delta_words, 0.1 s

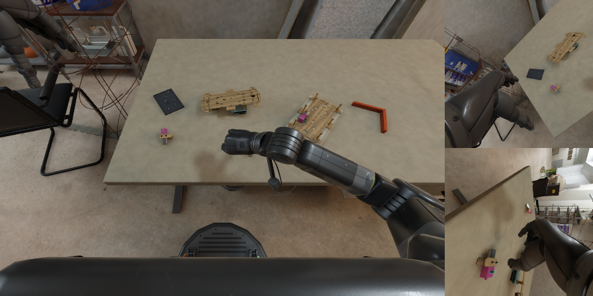R 49 509 331, 3 76 65, -100 6 -3, 39, tips 15 10 125, 15 84 126, 7 44 74, -10 40 66, -22 39 60. L -327 201 321, 0 100 0, -18 0 -98, 96, tips 15 12 123, 21 -106 124, 4 -106 125, -13 -107 122, -28 -104 102. Base. Head 0 55. Camera 587, 0 85 53, 100 0 0

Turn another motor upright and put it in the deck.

R right 40 down 7 near 12 tipaway 8 ccw 9 tipright 5 open 7t500495500i500505500m500500500r500500500l500500500 L right 0 B500500500
